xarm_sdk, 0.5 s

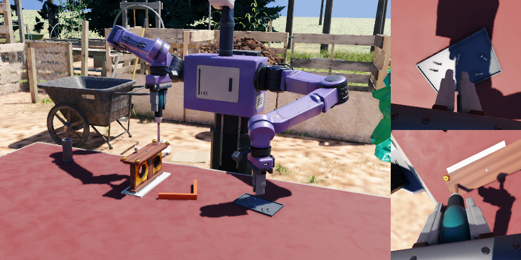R 431 -107 276, 0 0 -100, 98 -18 0, 35. L 498 322 61, -2 3 -100, -75 -66 0, 11. Base. Camera 1642 650 593, -86 -43 -27, -45 89 2
right.set_servo_cartesian([430.7, -106.8, 275.5, 180.0, -0.1, 79.6])
right.set_gripper_position(313)
left.set_servo_cartesian([498.1, 321.8, 61.1, 179.9, 2.0, -48.4])
left.set_gripper_position(100)
base.move(0.0, 0.0, 0.0)

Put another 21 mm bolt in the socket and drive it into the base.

right.set_servo_cartesian([430.0, -106.6, 265.7, 180.0, -0.1, 79.6])
right.set_gripper_position(224)
left.set_servo_cartesian([498.1, 321.7, 61.2, 179.9, 2.0, -48.4])
